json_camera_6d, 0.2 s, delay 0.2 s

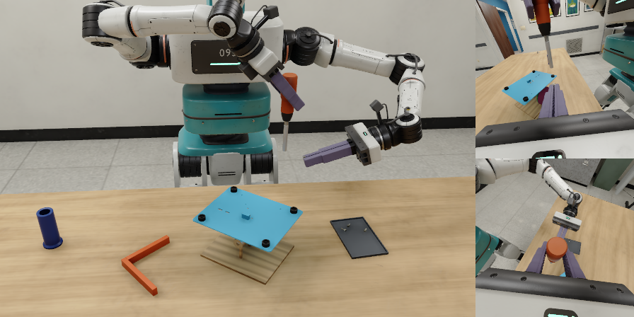R 131 -137 1030, 60 56 57, 33 47 -82, 37. L 180 5 1114, -95 31 8, -9 -50 86, 2. Base. Camera 1503, 0 -87 -50
{"right": {"position": [0.131, -0.137, 1.030], "rotation": [0.726, -0.681, -0.094, 0.335, 0.470, -0.816], "gripper": 0.037}, "left": {"position": [0.180, 0.005, 1.114], "rotation": [-0.304, -0.810, -0.501, -0.088, -0.500, 0.861], "gripper": 0.002}, "base": [0.000, 0.000, 0.000]}

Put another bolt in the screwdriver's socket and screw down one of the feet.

{"right": {"position": [0.179, -0.135, 1.035], "rotation": [0.719, -0.689, -0.092, 0.343, 0.466, -0.815], "gripper": 0.028}, "left": {"position": [0.180, 0.004, 1.114], "rotation": [-0.304, -0.814, -0.494, -0.087, -0.493, 0.866], "gripper": 0.000}, "base": [0.000, 0.000, 0.000]}
